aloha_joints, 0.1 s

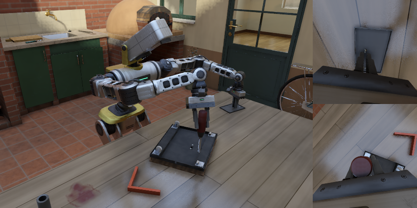R joints 101 10 -83 70 -109 102 -91, 568 -61 228, 37 -23 -90, -54 -84 -1, 35. L joints 50 87 -60 74 -90 80 -125, 355 602 25, 0 0 -100, -93 37 0, 8. Torso joints 301. Base. Camera 1088 -810 748, -66 62 -43, 68 73 1
[0.877, 1.514, -1.041, 1.296, -1.564, 1.404, -2.180, 0.08, 1.765, 0.166, -1.451, 1.219, -1.902, 1.785, -1.588, 0.32, 0.301, 0.000, 0.000, 0.000]

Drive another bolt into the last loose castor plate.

[0.867, 1.509, -1.047, 1.294, -1.563, 1.386, -2.178, 0.08, 1.766, 0.166, -1.450, 1.220, -1.902, 1.787, -1.587, 0.23, 0.302, 0.000, 0.000, 0.000]
